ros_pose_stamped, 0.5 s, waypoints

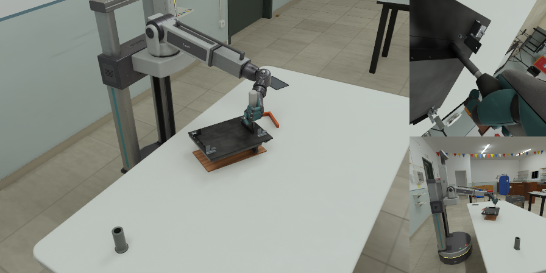R 669 -255 195, -40 -89 -21, 86 -29 -41, 0, tips 36 65 102, 19 32 74, 5 29 74, -8 26 68, -21 27 68. Base. Camera 1379 -1503 1103, -49 66 -57, 82 56 -4
pose: {position: {x: 0.6685, y: -0.2546, z: 0.1948}, orientation: {x: 0.547, y: 0.552, z: -0.590, w: 0.220}}
gripper: {position: 0.0000}
thumb: {thumb_x: 0.0361, thumb_y: 0.0654, thumb_z: 0.1017}
index: {index_x: 0.0191, index_y: 0.0316, index_z: 0.0735}
middle: {middle_x: 0.0054, middle_y: 0.0286, middle_z: 0.0739}
ring: {ring_x: -0.0085, ring_y: 0.0260, ring_z: 0.0683}
little: {little_x: -0.0210, little_y: 0.0273, little_z: 0.0675}
base: {forward: 0.0000, left: 0.0000, turn_left: 0.000}

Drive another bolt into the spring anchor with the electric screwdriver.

pose: {position: {x: 0.6688, y: -0.2539, z: 0.1959}, orientation: {x: 0.544, y: 0.549, z: -0.595, w: 0.221}}
thumb: {thumb_x: 0.0334, thumb_y: 0.0716, thumb_z: 0.0982}
index: {index_x: 0.0200, index_y: 0.0298, index_z: 0.0661}
middle: {middle_x: 0.0055, middle_y: 0.0285, middle_z: 0.0699}
ring: {ring_x: -0.0082, ring_y: 0.0271, ring_z: 0.0584}
little: {little_x: -0.0180, little_y: 0.0283, little_z: 0.0525}
base: {forward: 0.0000, left: 0.0001, turn_left: 0.000}
